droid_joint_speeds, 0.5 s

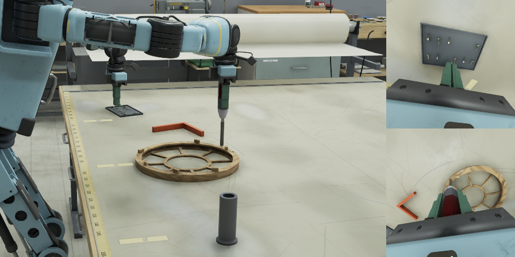R joints 102 19 -88 65 -97 86 -128, 600 -132 165, 0 -1 -100, -9 -100 1, 32. L joints 82 81 -94 114 -106 62 48, 347 428 41, -1 -4 -100, 20 -98 4, 2. Torso joints 459. Base. Camera 29 -1913 620, 25 93 -28, 97 -25 2

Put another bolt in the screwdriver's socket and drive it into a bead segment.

[0.00, 0.00, 0.00, -0.01, 0.00, 0.00, 0.00, 1.00, 0.05, -0.08, 0.16, -0.04, 0.51, -0.07, -0.78, 1.00, 0.000, 0.000, 0.000, 0.000]
